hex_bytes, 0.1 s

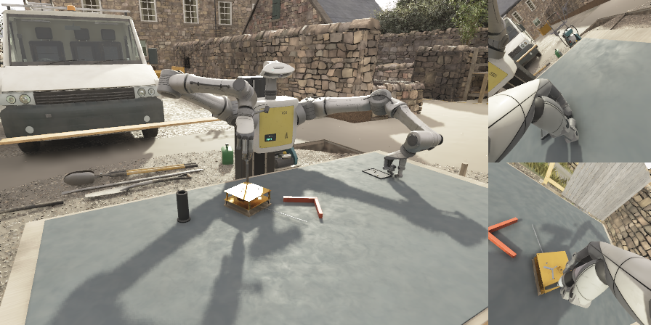R 7 368 1125, -8 99 9, -2 9 -100, 21, tips 16 32 133, 27 69 134, 8 68 134, -11 46 61. L 706 543 1329, 0 100 0, 36 0 -93, 0, tips 18 -38 123, 19 -64 124, 7 -47 80, -11 -44 71. Base. Camera 549, 0 33 94, 100 1 0

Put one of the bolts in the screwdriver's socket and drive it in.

802802810800800800F0A800800800800800800800800800800800800800800800800800800FE5800800800800800800800800800800800800800800800
